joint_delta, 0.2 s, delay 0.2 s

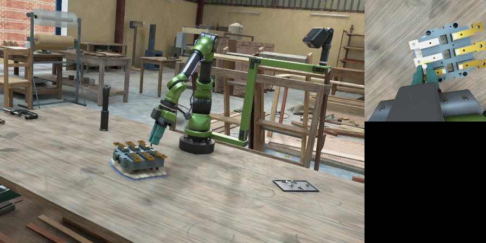R joints -33 16 -23 112 -23 47 36, 420 51 135, 27 -17 -95, -48 -87 2, 11. Camera 1481 820 532, -83 -51 -23, -54 83 10

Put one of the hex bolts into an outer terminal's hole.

R553536483527505324489489
